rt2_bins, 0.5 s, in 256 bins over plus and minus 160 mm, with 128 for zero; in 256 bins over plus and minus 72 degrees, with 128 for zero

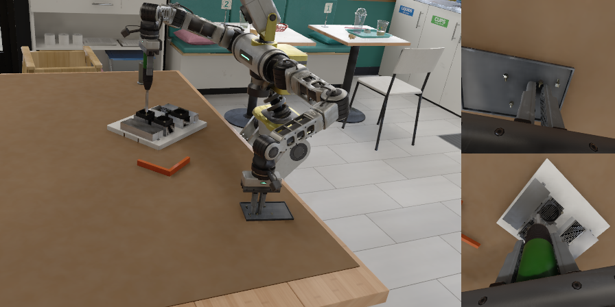R 491 -22 255, 1 0 -100, 0 -100 0, 37. L 306 598 15, 0 0 -100, 97 -23 0, 9. Base. Camera 946 1704 818, -39 -81 -44, -92 38 11

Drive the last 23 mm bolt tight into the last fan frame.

0 130 128 122 128 128 127 255 129 128 128 128 128 128 242 128 128 128
